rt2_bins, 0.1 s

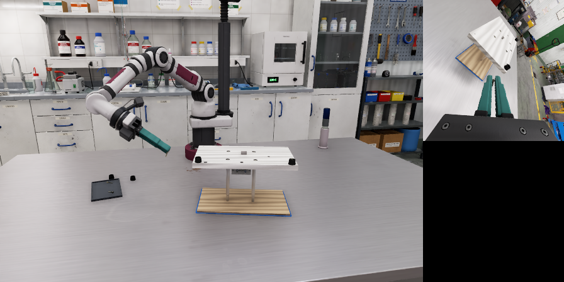R 434 -170 183, 28 80 -53, 79 12 60, 6. Camera 1274 -168 449, -95 15 -28, 16 99 -1

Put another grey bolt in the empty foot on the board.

0 135 137 133 143 145 118 255
